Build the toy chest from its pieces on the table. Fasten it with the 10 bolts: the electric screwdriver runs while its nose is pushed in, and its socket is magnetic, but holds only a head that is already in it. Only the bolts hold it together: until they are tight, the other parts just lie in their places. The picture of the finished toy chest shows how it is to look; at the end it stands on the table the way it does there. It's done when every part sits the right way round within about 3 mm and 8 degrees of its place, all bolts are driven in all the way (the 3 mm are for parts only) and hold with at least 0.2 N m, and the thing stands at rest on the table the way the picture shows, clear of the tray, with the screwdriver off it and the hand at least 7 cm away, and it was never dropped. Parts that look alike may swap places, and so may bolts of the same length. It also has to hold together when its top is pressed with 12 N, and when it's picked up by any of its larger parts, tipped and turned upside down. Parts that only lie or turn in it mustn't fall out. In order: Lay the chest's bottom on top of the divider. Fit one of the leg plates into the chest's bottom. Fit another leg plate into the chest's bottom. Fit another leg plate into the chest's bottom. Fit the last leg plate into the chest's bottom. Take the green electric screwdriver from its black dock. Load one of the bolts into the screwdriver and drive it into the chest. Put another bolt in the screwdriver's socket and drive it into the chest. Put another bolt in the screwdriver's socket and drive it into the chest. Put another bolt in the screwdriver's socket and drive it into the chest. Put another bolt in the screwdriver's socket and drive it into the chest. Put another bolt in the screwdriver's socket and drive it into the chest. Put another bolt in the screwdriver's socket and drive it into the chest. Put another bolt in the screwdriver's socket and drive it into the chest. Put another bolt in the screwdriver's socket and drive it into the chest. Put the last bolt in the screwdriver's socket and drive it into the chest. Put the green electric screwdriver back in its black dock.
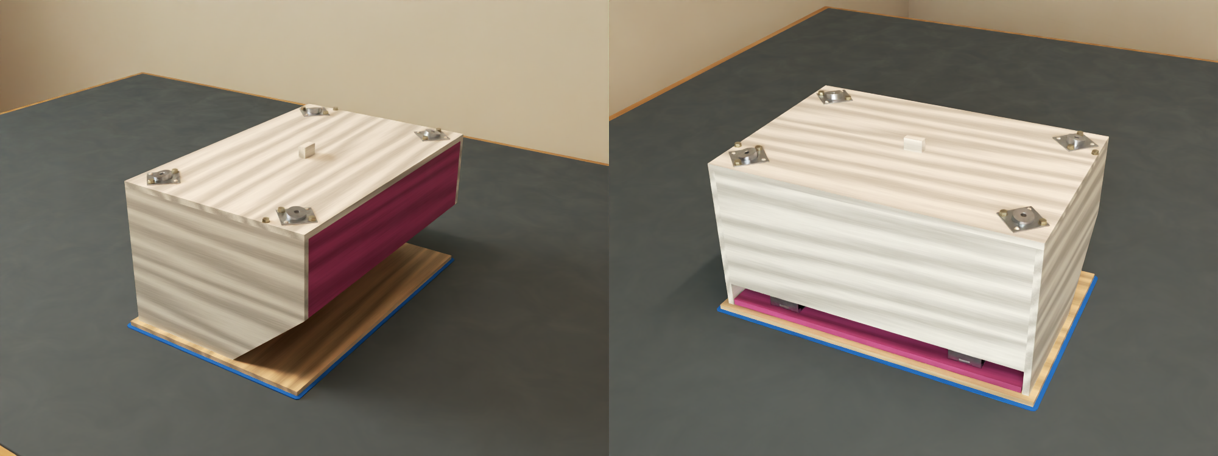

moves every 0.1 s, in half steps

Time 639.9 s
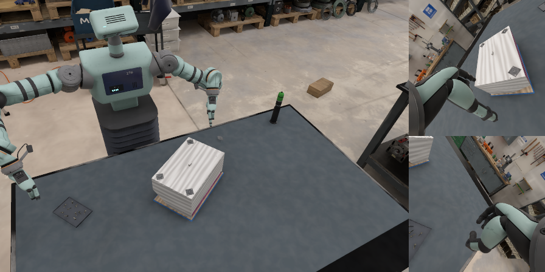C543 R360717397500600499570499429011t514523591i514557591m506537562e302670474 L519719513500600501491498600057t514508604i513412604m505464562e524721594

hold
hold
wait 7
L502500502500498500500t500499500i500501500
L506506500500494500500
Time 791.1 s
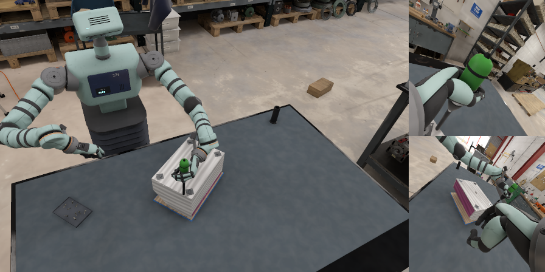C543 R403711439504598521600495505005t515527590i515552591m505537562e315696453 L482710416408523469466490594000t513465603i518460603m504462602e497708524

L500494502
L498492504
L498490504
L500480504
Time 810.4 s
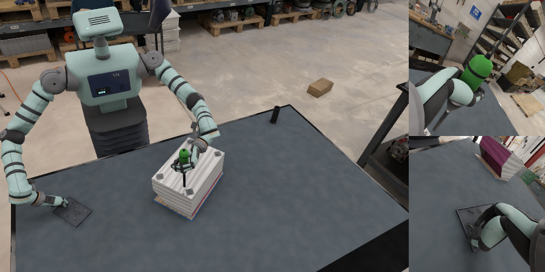C543 R353782426495598520600504508001t515529591i515549592m506536562e299723476 L482696416407522469467490594000t513464602i518460604m504462602e500701524

R510516516502490490500 Li498520488
R506514510500494494500
R502510504
R502506502
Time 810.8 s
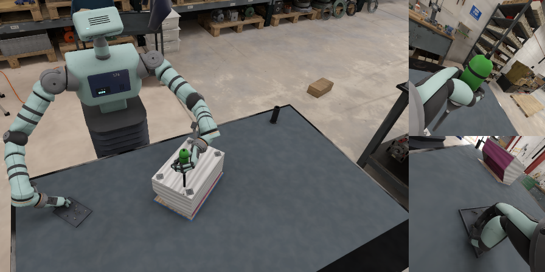C543 R354785428498598521599500512000t515530591i515549592m506536562e301726476 L482696416407522469467490594000t512464602i517460604m504462602e500701524

hold
hold
R498502504
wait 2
Rt499501500i500499500
Rt500502499i500498499
R500500504t501504498i501496498m500500498
Rt501505498i501495497m500500497
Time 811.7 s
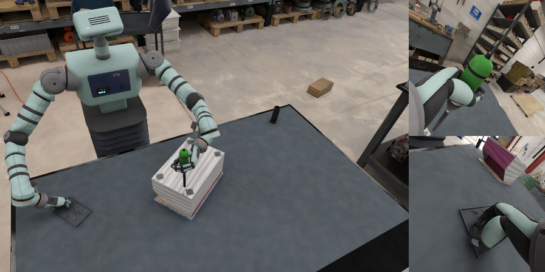C543 R354785428498598520599500512000t515532589i516547591m506536562e301726476 L482696416407522469467490594000t512464602i517460604m504462602e500701524

Rt501505499
R500496502t500504499i500497499m500500497
Rm500500497
Ri501497499
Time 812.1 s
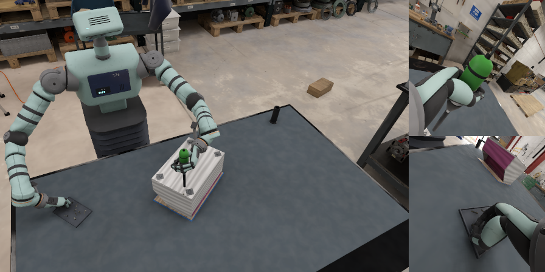C543 R354785428498598520599500512000t515534589i516545590m506536558e302726476 L482696416407522469467490594000t512464602i517460604m504462602e500701524

Rt500504499i501496499m500500497
Rt500504498 Li498521487
Rm500500497
Rt500503499i500497499
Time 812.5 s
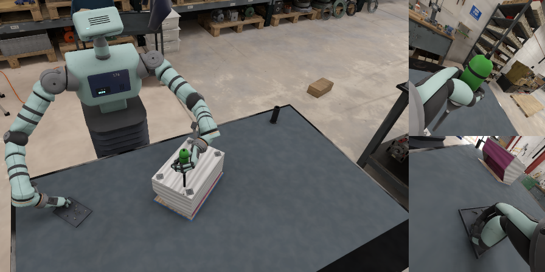C543 R355785428498598520599500512000t515534589i516545591m506536555e302726476 L482696416407522469467490594000t512464602i517460603m504462602e500701524

R498498504m500501499
R498500504t500504498i500497498
R498500504i500496498
Rt501505498m500501499
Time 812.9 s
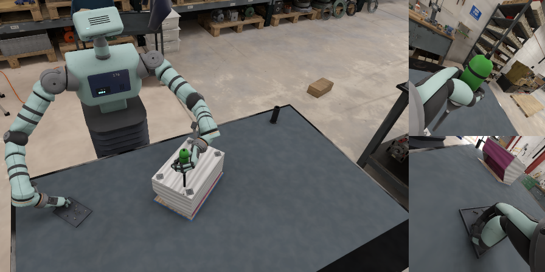C543 R354785428498598520599500512000t515534589i516545591m506537554e301726476 L482696416407522469467490594000t512464602i517460603m504462602e500701524

hold
hold
hold
Ri501495497
hold
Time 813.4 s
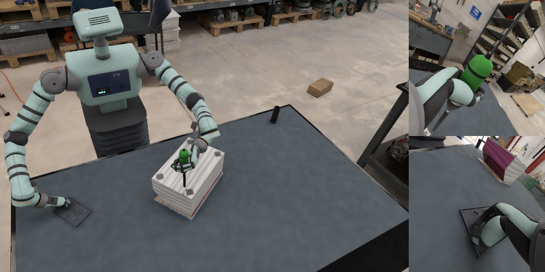C543 R354785428498598520599500512000t515535589i516545591m506538553e301726476 L482696416407522469467490594000t512464602i517460603m504462602e500701524

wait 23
Lt507484494
Rt501504498
hold
Lt507483493
L496496506
